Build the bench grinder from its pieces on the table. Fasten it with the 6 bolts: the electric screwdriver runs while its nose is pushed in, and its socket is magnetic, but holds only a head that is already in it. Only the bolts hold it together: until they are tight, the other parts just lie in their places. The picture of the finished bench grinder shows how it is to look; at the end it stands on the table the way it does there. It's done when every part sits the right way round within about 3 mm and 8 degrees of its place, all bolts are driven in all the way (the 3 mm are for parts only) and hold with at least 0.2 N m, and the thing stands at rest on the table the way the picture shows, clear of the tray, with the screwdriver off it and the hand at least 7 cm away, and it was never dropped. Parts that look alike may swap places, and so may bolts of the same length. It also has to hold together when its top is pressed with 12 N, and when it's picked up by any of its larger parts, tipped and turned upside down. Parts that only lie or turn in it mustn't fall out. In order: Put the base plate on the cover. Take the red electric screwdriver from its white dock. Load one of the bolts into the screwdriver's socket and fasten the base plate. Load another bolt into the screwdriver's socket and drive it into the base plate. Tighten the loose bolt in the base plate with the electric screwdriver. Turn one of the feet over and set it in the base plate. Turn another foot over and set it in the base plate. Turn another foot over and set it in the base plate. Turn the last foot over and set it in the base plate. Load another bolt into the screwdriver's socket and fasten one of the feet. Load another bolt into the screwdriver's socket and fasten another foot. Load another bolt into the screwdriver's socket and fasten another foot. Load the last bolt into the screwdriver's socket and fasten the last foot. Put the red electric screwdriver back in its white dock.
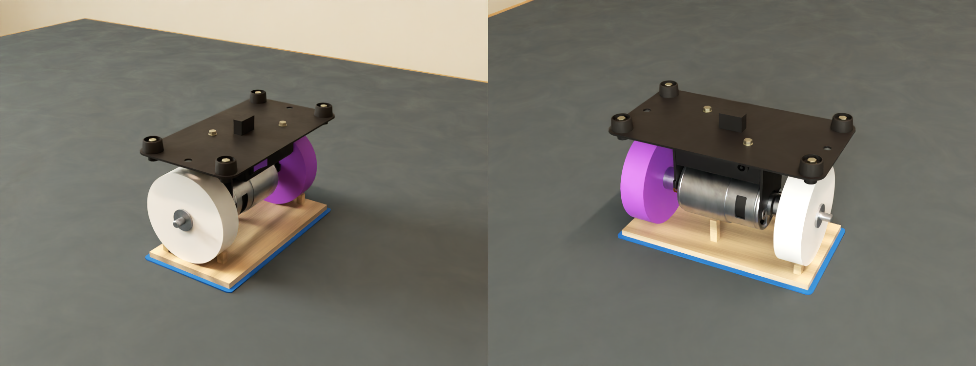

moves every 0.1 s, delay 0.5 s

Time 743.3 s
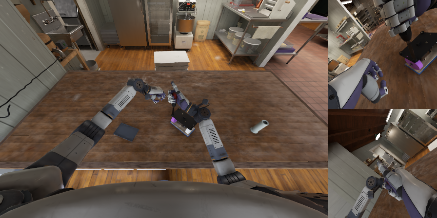C552 R499602353402485489492484598000t568594580i522538572m505532558r489530555l473536567e565632256 L493640379515599500415513449003t518466607i518440608m506457574r490460566l479461559e421604300 E500552

hold
hold
hold
hold
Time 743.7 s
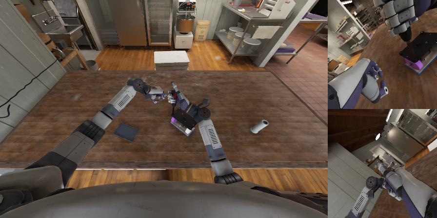C552 R499602353402485489492484598000t568594580i522538572m505532558r489530555l473536567e565632256 L493640379515599501415513449003t518466607i518440608m506457574r490460566l479461559e421604300 E500552

hold
hold
hold
hold
